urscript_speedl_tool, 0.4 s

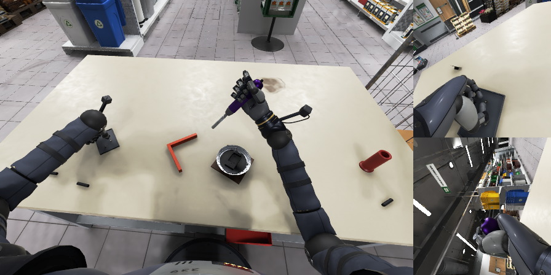R 87 282 421, -70 -71 -3, -9 5 99, 0, tips 34 60 105, 20 36 72, 5 35 71, -9 32 64, -22 31 61. L -443 591 449, 5 97 22, 98 -1 -21, 2, tips 17 -35 106, 18 -60 108, 6 -43 74, -10 -40 66, -21 -39 60. Base. Camera 1360, 0 80 60, 100 0 0

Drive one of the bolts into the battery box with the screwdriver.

speedl(in_tool([0.000, 0.000, 0.000, 0.00, 0.00, 0.00]), a=5) # right
rq_move(255) # right
set_thumb([0.000, 0.000, 0.000]) # right
set_index([0.000, 0.000, 0.000]) # right
set_middle([0.000, 0.000, 0.000]) # right
set_ring([0.000, 0.000, 0.000]) # right
set_little([0.000, 0.000, 0.000]) # right
speedl(in_tool([0.007, -0.002, 0.021, -0.01, 0.00, 0.04]), a=5) # left
rq_move(251) # left
set_thumb([0.000, 0.000, 0.000]) # left
set_index([0.000, 0.000, 0.000]) # left
set_middle([0.000, 0.000, 0.000]) # left
set_ring([0.000, 0.000, 0.000]) # left
set_little([0.000, 0.000, 0.000]) # left
set_base([0.000, 0.000, 0.000])
